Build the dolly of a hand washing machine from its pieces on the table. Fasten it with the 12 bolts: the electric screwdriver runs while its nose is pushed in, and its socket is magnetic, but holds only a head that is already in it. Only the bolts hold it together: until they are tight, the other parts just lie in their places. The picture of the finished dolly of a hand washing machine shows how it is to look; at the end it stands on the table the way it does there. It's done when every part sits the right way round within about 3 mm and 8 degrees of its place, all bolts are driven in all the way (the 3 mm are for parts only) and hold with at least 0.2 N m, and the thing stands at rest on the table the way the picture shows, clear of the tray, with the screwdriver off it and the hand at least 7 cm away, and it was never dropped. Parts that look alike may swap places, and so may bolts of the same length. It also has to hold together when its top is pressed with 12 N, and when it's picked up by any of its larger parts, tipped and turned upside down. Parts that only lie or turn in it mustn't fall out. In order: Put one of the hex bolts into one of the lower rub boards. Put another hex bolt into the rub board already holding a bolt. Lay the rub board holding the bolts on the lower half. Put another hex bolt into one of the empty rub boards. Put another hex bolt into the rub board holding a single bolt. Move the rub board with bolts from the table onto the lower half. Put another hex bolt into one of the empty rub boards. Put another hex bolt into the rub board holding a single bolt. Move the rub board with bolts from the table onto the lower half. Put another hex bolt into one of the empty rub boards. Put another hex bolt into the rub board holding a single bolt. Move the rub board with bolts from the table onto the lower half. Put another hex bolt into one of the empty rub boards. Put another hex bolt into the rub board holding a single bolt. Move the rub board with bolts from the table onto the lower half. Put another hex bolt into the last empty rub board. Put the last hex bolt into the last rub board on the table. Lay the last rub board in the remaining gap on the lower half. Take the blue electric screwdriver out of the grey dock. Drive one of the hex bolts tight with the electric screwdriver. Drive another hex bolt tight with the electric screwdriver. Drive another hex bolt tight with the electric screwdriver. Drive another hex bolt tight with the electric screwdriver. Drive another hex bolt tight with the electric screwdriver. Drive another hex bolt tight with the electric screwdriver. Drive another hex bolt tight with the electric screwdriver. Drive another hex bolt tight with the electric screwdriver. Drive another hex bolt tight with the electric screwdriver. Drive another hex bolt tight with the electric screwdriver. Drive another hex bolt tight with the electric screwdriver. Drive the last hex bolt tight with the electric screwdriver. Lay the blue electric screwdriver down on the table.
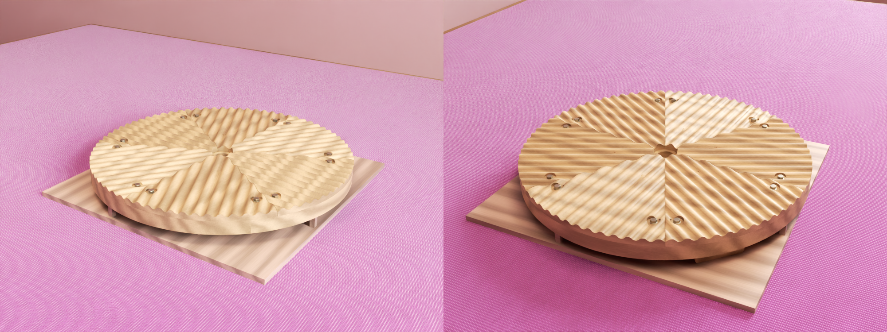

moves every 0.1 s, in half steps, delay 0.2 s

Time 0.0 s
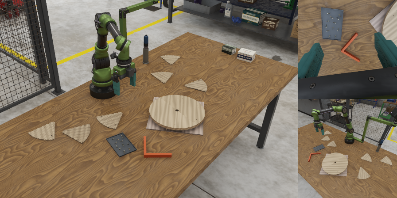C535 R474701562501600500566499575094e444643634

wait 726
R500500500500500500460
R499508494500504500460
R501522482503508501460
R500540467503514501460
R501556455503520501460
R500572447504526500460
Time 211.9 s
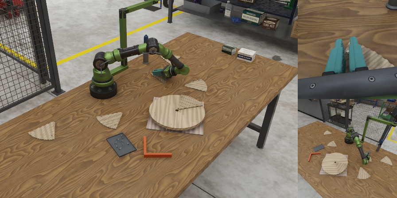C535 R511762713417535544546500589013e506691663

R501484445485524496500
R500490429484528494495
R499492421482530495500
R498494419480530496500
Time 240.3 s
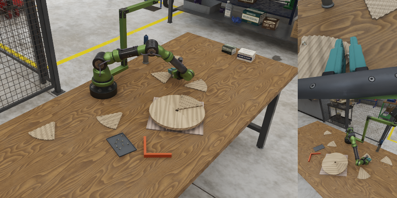C535 R539760716458536584585483550014e505688654

R497494499500484467540
R497494499500484467527
R495492498498482468500
R496492500498482468500
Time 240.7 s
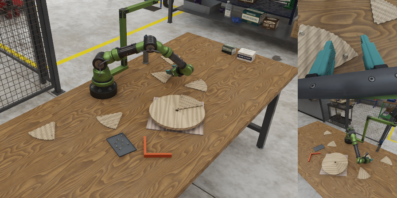C535 R538758716460546579572463559054e503682654

R496494500499482470500
R497494499499480470500
R497492499499480470500
R496492500499478470500
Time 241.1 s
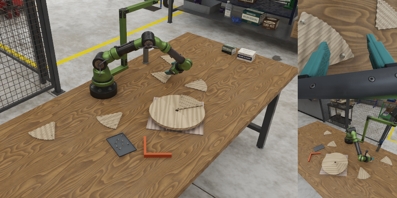C535 R537757715462557573553449568068e500677655

R495494498497478470500
R495494498497478470500e484474512
R495492498498476472500
R497492499499476474500
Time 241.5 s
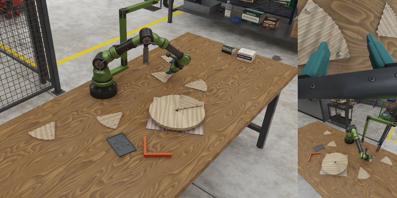C535 R536755715465566566528440575068e497671657

R497492499496476473500
R495494498496476473500
R495494498497474475500
R497494499497474475500
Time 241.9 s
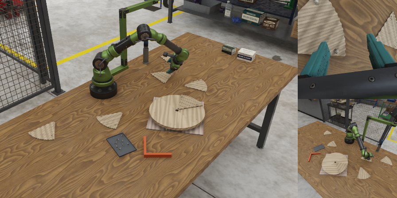C535 R535754715468575559501439579068e493667658

R496494500495472476500
R496492500495472476500
R495492498496472478500
R495494498494472478500
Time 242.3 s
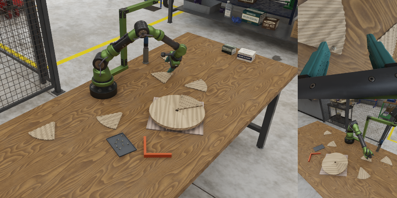C535 R534752715472582550474443578068e490663659

R493496499494472478500
R493496499494470478500
R491498500493470481500
R493498499493470481500
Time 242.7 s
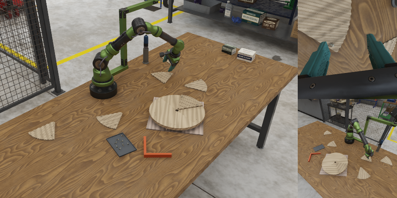C535 R533751714476588542449452572068e487660661

R491498500493470481500
R491500500493470481500
R491502500492468482500
R490504498492468484500
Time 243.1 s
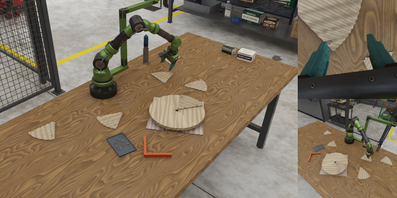C535 R531751714481593532428465560068e484657663

R491502500491468485500
R493502499491468485500
R493504499491468486500
R492506497491468486500
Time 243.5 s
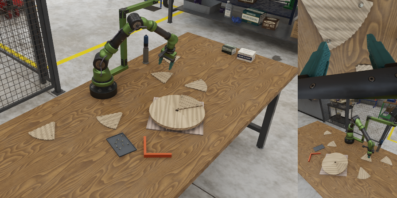C535 R529751714487597522412478542068e482655665

R493506499490468487500
R493506499488468488500
R493508499489468490500
R493508499489468490500
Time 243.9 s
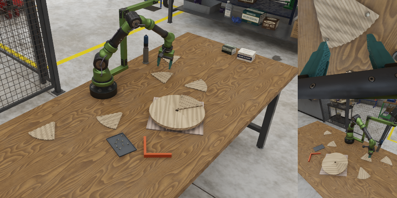C535 R528753714492599513403490521068e480654668

R493506499490472492500
R495504498492476493500
R497502497493482494500
R497502499494488496500
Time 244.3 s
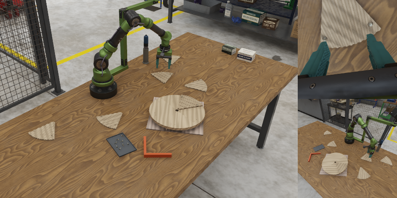C535 R526754713497600503400497499068e479653670

R498502501497494499500
R498500501500498500500
hold
hold
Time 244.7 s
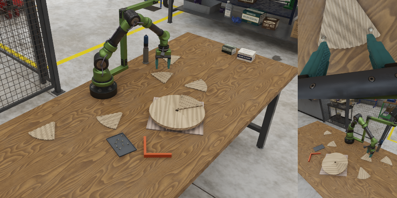C535 R526755713499600500400499491068e478653671

hold
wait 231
R502512499
R503530501
R500538500
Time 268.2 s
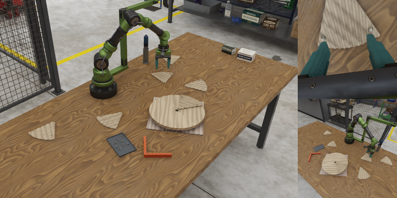C535 R526755713499600500400500491068e479653671

R500538500
R502530499
R502524499
R500518500
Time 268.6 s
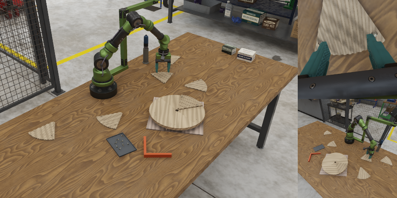C535 R526763713499600500400499491068e482657672

R500516500
R500512500
hold
hold
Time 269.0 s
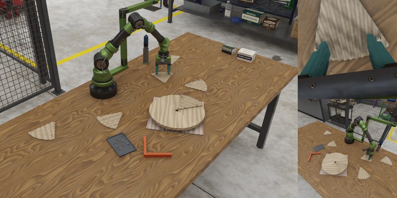C535 R526767713499600500400499492068e484658673

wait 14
R500500500500498500510
hold
R500500500500500500500
hold
R500500500500500500504
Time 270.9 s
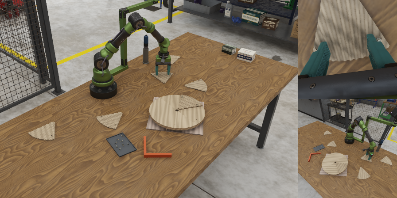C535 R526767713500600500400500491078e484658673

hold
R500500500500500500503
hold
hold
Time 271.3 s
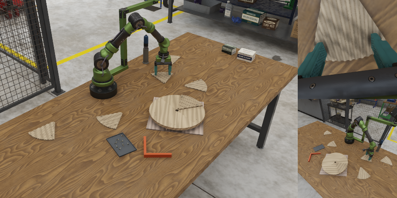C535 R526767713500600500400500491085e484658673

hold
R500500500500500500509
hold
hold
